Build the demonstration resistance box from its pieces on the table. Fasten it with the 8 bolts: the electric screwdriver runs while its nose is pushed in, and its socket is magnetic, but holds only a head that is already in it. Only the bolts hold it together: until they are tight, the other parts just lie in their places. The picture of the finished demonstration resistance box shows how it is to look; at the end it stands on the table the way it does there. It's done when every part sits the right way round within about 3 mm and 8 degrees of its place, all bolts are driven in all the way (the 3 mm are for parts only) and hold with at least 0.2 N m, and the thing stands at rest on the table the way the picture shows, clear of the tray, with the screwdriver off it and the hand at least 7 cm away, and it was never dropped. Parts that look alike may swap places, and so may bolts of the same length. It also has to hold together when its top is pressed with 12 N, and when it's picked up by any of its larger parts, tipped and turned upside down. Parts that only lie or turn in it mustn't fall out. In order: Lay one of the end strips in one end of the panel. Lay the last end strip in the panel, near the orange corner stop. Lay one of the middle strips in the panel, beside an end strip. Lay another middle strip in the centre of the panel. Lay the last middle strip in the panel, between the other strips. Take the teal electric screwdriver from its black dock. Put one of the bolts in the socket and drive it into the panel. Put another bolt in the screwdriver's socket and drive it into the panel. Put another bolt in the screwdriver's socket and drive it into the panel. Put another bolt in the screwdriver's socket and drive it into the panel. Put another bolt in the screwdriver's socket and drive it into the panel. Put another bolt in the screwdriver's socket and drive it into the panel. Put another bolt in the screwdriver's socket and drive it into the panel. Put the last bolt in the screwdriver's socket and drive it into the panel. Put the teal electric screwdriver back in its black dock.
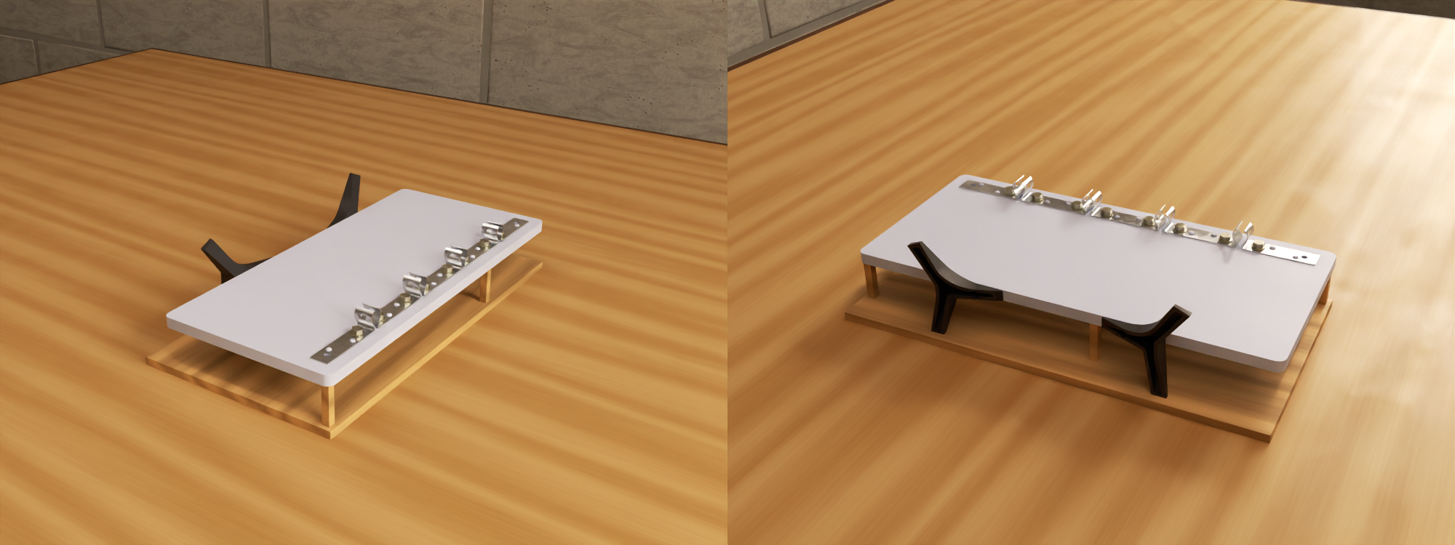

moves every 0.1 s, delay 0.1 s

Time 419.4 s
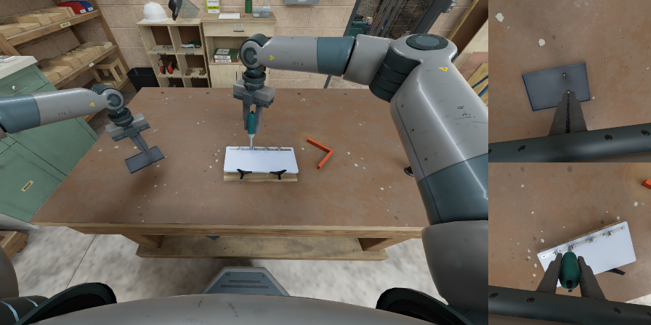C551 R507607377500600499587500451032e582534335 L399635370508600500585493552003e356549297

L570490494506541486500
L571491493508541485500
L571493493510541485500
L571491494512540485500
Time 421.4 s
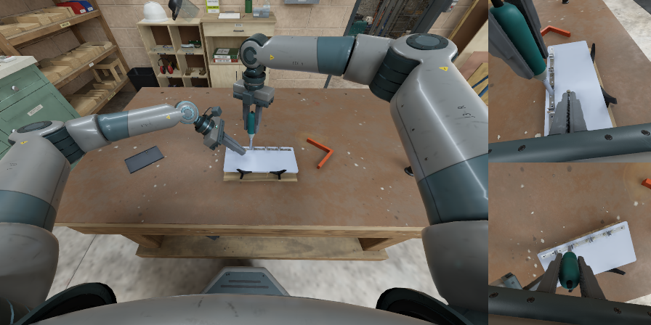C551 R507606377499600499587500450032e581534335 L500629365570571500499501400003e382573319

L500507498
L501505498
hold
L501503499
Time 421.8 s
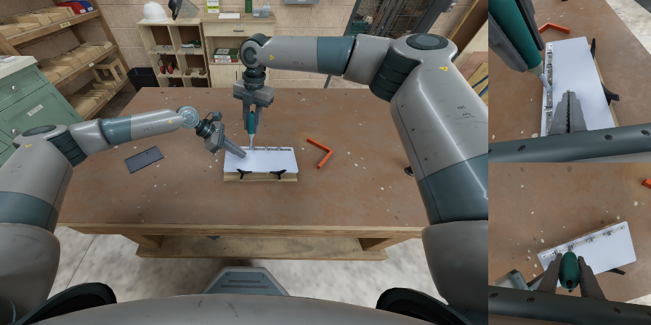C551 R507606377499600499587500450032e581534335 L500631365571571500500501400003e382575319

hold
hold
hold
hold
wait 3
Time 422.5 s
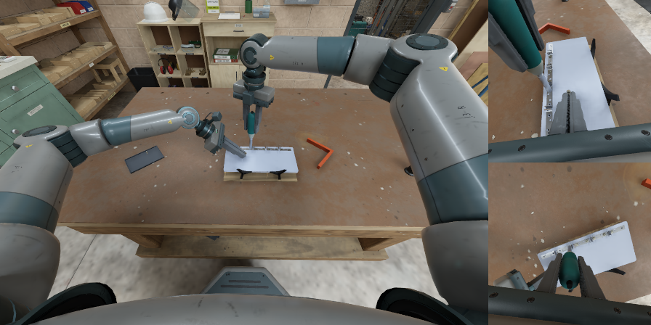C551 R507606377499600499587500450032e581534335 L500631365571571500500501400003e382575319

hold
hold
hold
hold
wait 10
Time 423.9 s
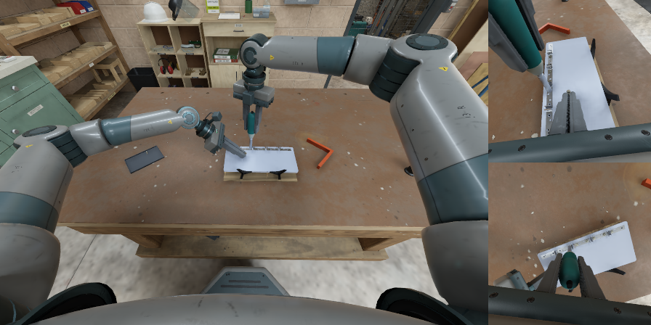C551 R507606377499600499587500450032e581534335 L500631365571571500500501400003e382575319

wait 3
R501502499
R501499499
R501497499
R501495499
R501494499
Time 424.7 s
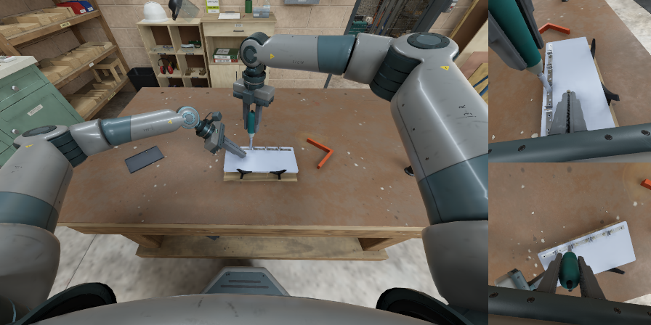C551 R507605377499600499587500450032e581534335 L500631365571571500500501400003e382575319

R501491499
R501486499
R501483498
R504480495500500504500
